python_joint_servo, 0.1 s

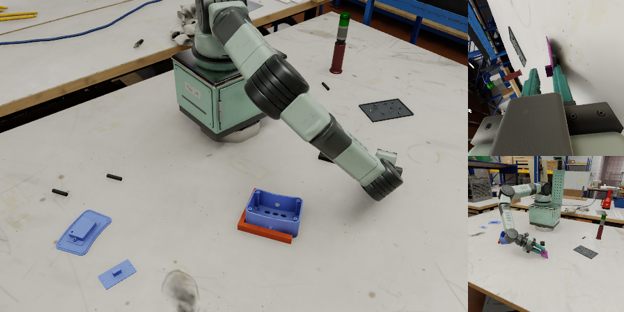R joints 24 89 46 79 2 55 -34, 437 180 35, -41 77 -49, 23 -43 -87, 24. Camera 875 -688 816, -59 48 -65, 63 78 0
arm.servo_j([0.421, 1.556, 0.804, 1.384, 0.027, 0.956, -0.593])
arm.gripper.move(0.024)

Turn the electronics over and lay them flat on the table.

arm.servo_j([0.415, 1.539, 0.787, 1.393, 0.013, 0.928, -0.583])
arm.gripper.move(0.027)
